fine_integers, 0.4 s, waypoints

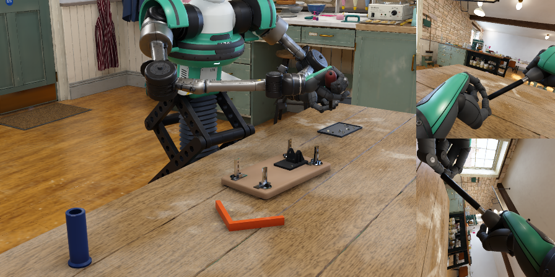R 647 39 207, 85 35 -39, -9 84 54, 0, tips 35 63 103, 20 37 69, 6 35 69, -9 31 66, -21 29 65. L 525 111 127, 82 -29 -49, -50 -78 -38, 0, tips 18 -40 106, 20 -53 107, 7 -44 65, -10 -42 58, -22 -41 53. Base. Camera 1634 -1265 594, -75 59 -31, 62 78 -1
64656,3908,20707,2419,20171,6540,0,3507,6345,10306,1979,3693,6915,559,3540,6938,-896,3058,6639,-2105,2881,6512,52505,11120,12683,-24607,10260,-15532,0,1760,-4039,10567,1972,-5293,10723,674,-4399,6479,-1011,-4250,5764,-2174,-4138,5252,0,0,0

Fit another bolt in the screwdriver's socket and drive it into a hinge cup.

64574,3907,20735,2476,20257,6559,0,3443,6511,10186,2006,4385,5625,544,4323,5733,-1083,4041,5056,-2113,3962,4826,52460,10973,12675,-25786,11200,-15439,0,1808,-4327,10458,2003,-5021,10599,672,-4400,6470,-1018,-4265,5796,-2141,-4144,5260,7,-21,-2
